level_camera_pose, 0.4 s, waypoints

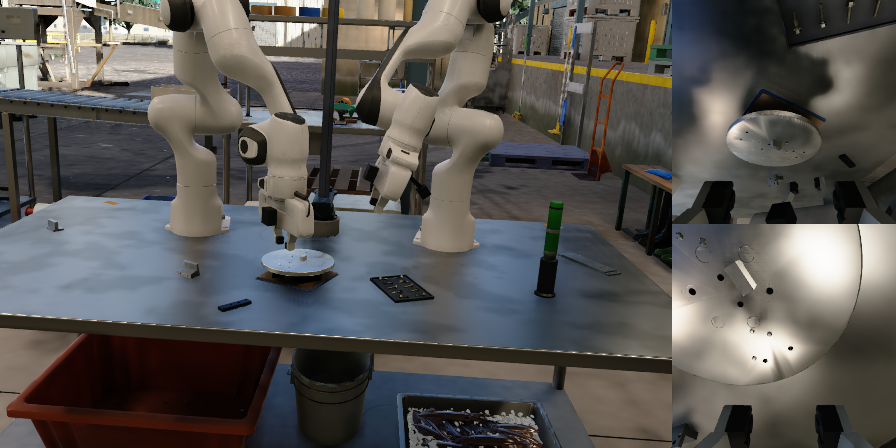R -99 444 1436, -2 100 -1, 53 0 -85, 37. L 109 361 1496, -34 94 -3, 10 0 -99, 58. Camera 1309, 1 27 96, 100 -4 0
R475611609498600499553500415037 L527590624466594497510500401058

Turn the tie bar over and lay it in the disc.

R463610592496600502494502400051
